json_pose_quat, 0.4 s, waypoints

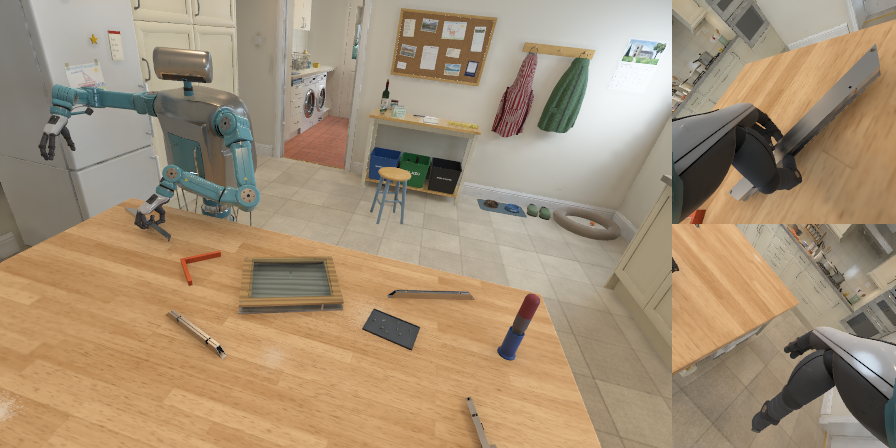R 498 -272 983, 0 -1 -100, 91 42 0, 96, tips 15 -12 123, 21 106 124, 4 106 125. L 446 150 779, 0 1 -100, -99 13 0, 12, tips 17 -27 106, 18 -65 108, 7 -44 69. Base. Camera 1119 1269 1501, -78 -40 -48, -50 86 10
{"right": {"position": [0.498, -0.272, 0.983], "rotation": [0.004, 0.538, 0.843, -0.001], "gripper": 0.096, "thumb": [0.015, -0.012, 0.123], "index": [0.021, 0.106, 0.124], "middle": [0.004, 0.106, 0.125]}, "left": {"position": [0.446, 0.150, 0.779], "rotation": [0.004, -0.660, 0.751, 0.002], "gripper": 0.012, "thumb": [0.017, -0.027, 0.106], "index": [0.018, -0.065, 0.108], "middle": [0.007, -0.044, 0.069]}, "base": [0.000, 0.000, 0.000]}

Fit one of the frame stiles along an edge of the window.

{"right": {"position": [0.498, -0.271, 0.982], "rotation": [0.002, 0.543, 0.840, 0.001]}, "left": {"position": [0.446, 0.150, 0.790], "rotation": [0.003, -0.664, 0.748, 0.002], "gripper": 0.000, "thumb": [0.018, -0.030, 0.105], "index": [0.018, -0.060, 0.106]}, "base": [0.000, 0.001, 0.000]}
